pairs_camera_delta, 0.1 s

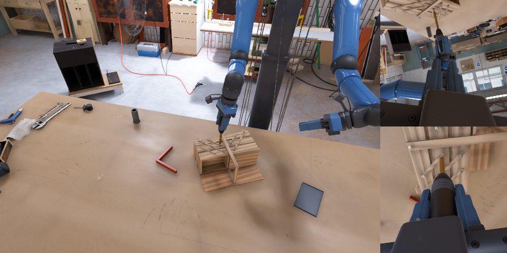R 142 -7 1042, -15 78 61, 33 62 -71, 34. L 434 0 878, -83 17 52, -49 22 -85, 10. Base. Camera 948, -1 -75 -67

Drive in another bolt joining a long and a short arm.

R: position x=+0 y=+3 z=+3 rotation rx=+0.9 ry=+0.1 rz=+0.0 grip=-34 | L: position x=-1 y=+0 z=+0 grip=+1 | base forward=+0 left=+0 turn_left=+0.0
